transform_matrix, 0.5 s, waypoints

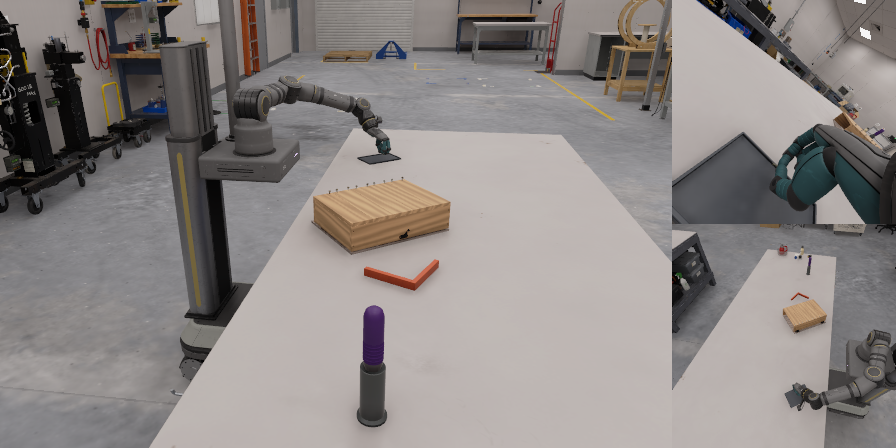R 481 331 23, 15 -5 -99, 65 -75 14, 0, tips 15 34 90, 16 44 92, 6 38 54. Base. Camera 660 -1705 607, -17 90 -40, 98 18 -1
matrix: 0.747 0.647 0.154 0.481 0.660 -0.750 -0.051 0.331 0.083 0.140 -0.987 0.023; gripper: 0.000; thumb: 0.015 0.034 0.090; index: 0.016 0.044 0.092; middle: 0.006 0.038 0.054
base: 0.000 0.000 0.000

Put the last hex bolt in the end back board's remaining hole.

matrix: 0.747 0.646 0.155 0.481 0.659 -0.750 -0.051 0.332 0.084 0.140 -0.987 0.067; thumb: 0.015 0.035 0.089; index: 0.016 0.043 0.091; middle: 0.006 0.037 0.056
